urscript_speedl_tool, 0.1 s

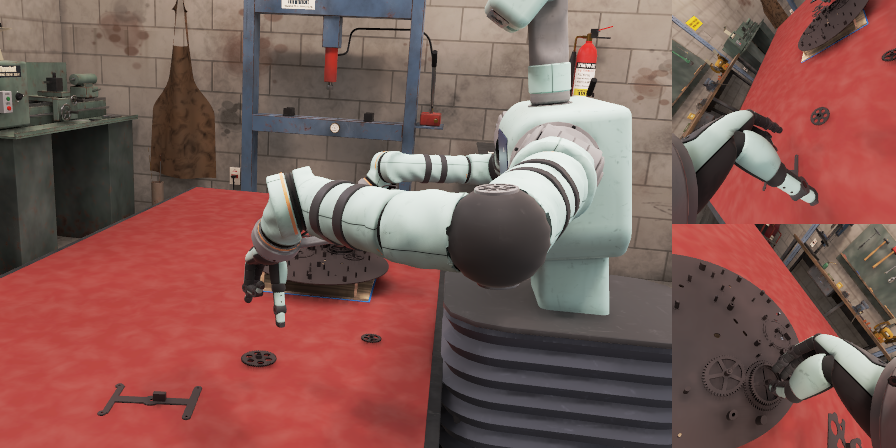R 41 421 1530, -3 100 -2, -100 -3 -5, 10, tips 12 28 104, 20 50 105, 5 51 105. L -86 347 859, -1 100 0, 56 0 -83, 59, tips 13 10 104, 14 -88 104, 5 -37 64. Base. Camera 501, 1 25 97, 100 -5 0

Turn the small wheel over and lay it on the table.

speedl(in_tool([0.000, 0.000, 0.000, 0.00, 0.00, 0.00]), a=5) # right
rq_move(217) # right
set_thumb([0.000, -0.017, 0.010]) # right
set_index([0.000, 0.029, 0.010]) # right
set_middle([0.000, -0.021, 0.000]) # right
speedl(in_tool([0.000, 0.000, 0.000, 0.00, 0.00, 0.00]), a=5) # left
rq_move(62) # left
set_thumb([0.000, 0.000, 0.000]) # left
set_index([0.000, 0.000, 0.000]) # left
set_middle([0.000, 0.000, 0.000]) # left
set_base([0.000, 0.000, 0.00])
